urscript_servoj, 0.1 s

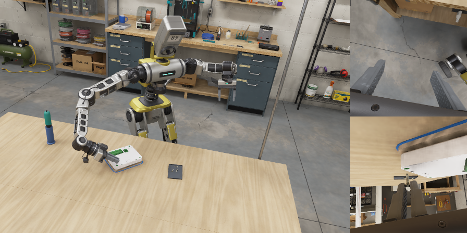R joints 16 77 -38 59 151 -75 59, 396 -476 71, 38 76 -52, -92 36 -15, 8. L joints 78 69 -55 125 90 -105 6, 380 281 265, 21 0 -98, -73 -67 -15, 77. Torso joints 381. Base. Camera 1504 -976 1036, -69 53 -49, 57 82 9
servoj([0.2821, 1.3386, -0.6680, 1.0365, 2.6375, -1.3148, 1.0378]) # right
rq_move(236) # right
servoj([1.3584, 1.1979, -0.9654, 2.1770, 1.5654, -1.8286, 0.0977]) # left
rq_move(75) # left
set_torso([0.381])
set_base([0.000, 0.000, 0.0000])

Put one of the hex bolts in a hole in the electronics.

servoj([0.2841, 1.3300, -0.6692, 1.0274, 2.6326, -1.3168, 1.0332]) # right
rq_move(255) # right
set_base([0.000, 0.000, 0.0002])
